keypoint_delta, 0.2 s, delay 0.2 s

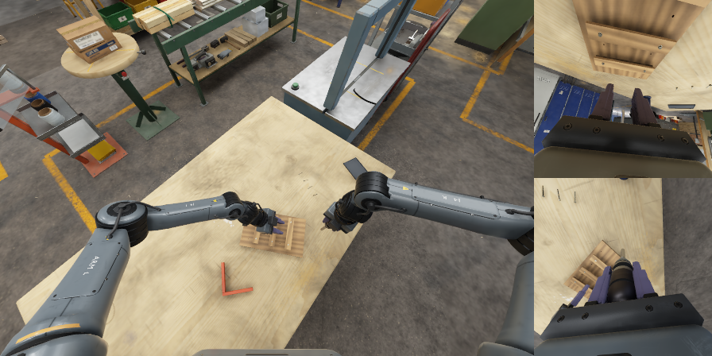R 245 689 141, -1 100 -1, 71 0 -70, 35. L 57 807 149, 63 77 -12, 18 0 98, 34. Base. Head 0 64. Camera 934, 0 90 44, 100 0 0

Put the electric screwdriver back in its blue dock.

R576480552532500481472500522 L497495501500500500500500500 B500500500 E501500
